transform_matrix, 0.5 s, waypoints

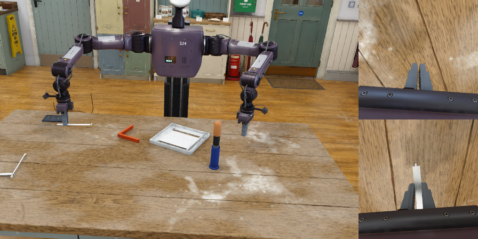R 438 -554 83, 0 -1 -100, -100 -9 0, 12. L 464 369 86, 0 0 -100, 90 -44 -1, 4. Base. Camera 2007 75 862, -91 -2 -42, -4 100 4
right matrix: 0.092 -0.996 -0.003 0.438 -0.996 -0.092 -0.007 -0.554 0.007 0.004 -1.000 0.083; gripper: 0.012
left matrix: 0.442 0.897 -0.004 0.464 0.897 -0.442 0.004 0.369 0.002 -0.005 -1.000 0.086; gripper: 0.004
base: 0.000 0.000 0.000

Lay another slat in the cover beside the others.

right matrix: -0.082 -0.997 0.013 0.404 -0.997 0.081 -0.018 -0.366 0.017 -0.015 -1.000 0.080; gripper: 0.008
left matrix: 0.442 0.897 -0.002 0.464 0.897 -0.442 0.007 0.369 0.005 -0.005 -1.000 0.086; gripper: 0.007
